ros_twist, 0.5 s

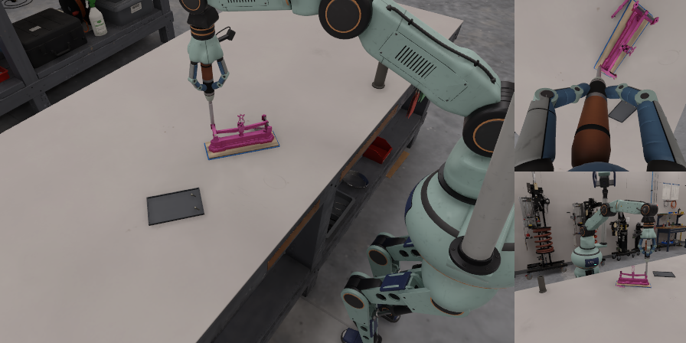R 644 134 225, 2 -2 -100, -78 62 -3, 22, tips 0 -25 144, 14 8 142, -15 7 142. Base. Camera -11 782 836, 41 -55 -73, -80 -60 -1

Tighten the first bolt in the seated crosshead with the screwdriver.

twist: {linear: {x: 0.000, y: 0.001, z: -0.010}, angular: {x: 0.01, y: 0.01, z: 0.00}}
gripper: {position: 0.007}
thumb: {thumb_x: 0.000, thumb_y: 0.000, thumb_z: -0.002}
index: {index_x: 0.001, index_y: -0.001, index_z: 0.002}
middle: {middle_x: 0.000, middle_y: 0.000, middle_z: 0.000}
cmd_vel: {linear: {x: 0.000, y: 0.000}, angular: {z: 0.000}}
